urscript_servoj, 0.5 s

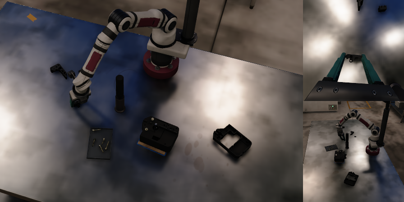R joints 29 53 88 -41 55 -69, 339 -280 16, -24 -24 -94, -71 71 0, 51. Camera 1371 277 1568, -59 -13 -80, -29 96 5
servoj([0.5086, 0.9284, 1.5444, -0.7195, 0.9628, -1.2112])
rq_move(92)

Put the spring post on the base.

servoj([0.4704, 0.8116, 1.5977, -0.7145, 1.0319, -1.2577])
rq_move(124)
